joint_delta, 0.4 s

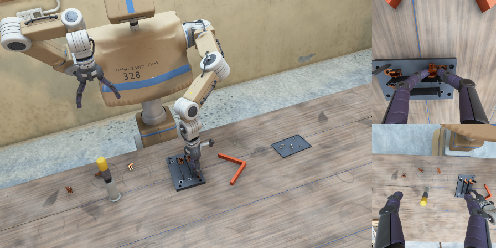R joints 145 32 -97 122 -84 50 90, 273 -215 387, 0 0 -100, 0 100 0, 126, tips 0 -74 146, 0 74 147. L joints 89 -3 -117 65 -64 9 -20, 428 84 39, 1 -1 -100, 100 -1 1, 15, tips 0 15 146, 0 -16 147. Torso joints 498. Base. Camera 1373 -121 1025, -78 16 -61, 29 95 -12

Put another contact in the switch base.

L499498501492499507500485t500497499i500504499
